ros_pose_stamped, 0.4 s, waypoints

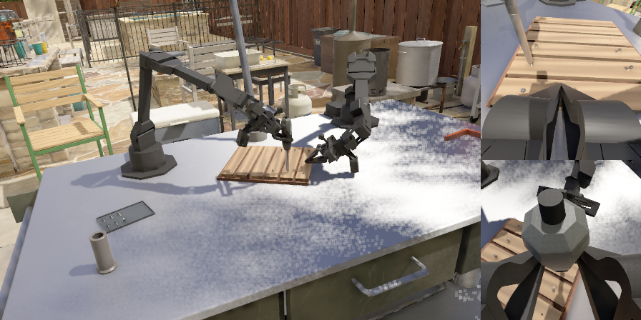R 400 -48 143, 11 70 -71, 99 -15 1, 31. L 395 30 41, -49 -66 -57, -80 60 0, 0. Camera 1384 -551 574, -86 29 -41, 35 93 -8
right_pose: {position: {x: 0.3997, y: -0.0484, z: 0.1427}, orientation: {x: -0.700, y: -0.604, z: -0.291, w: 0.246}}
right_gripper: {position: 0.0307}
left_pose: {position: {x: 0.3947, y: 0.0304, z: 0.0406}, orientation: {x: 0.395, y: -0.794, z: 0.207, w: 0.413}}
left_gripper: {position: 0.0000}

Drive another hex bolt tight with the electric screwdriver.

right_pose: {position: {x: 0.4017, y: -0.0497, z: 0.1425}, orientation: {x: -0.699, y: -0.605, z: -0.289, w: 0.250}}
right_gripper: {position: 0.0266}
left_pose: {position: {x: 0.3947, y: 0.0304, z: 0.0405}, orientation: {x: 0.398, y: -0.794, z: 0.199, w: 0.413}}
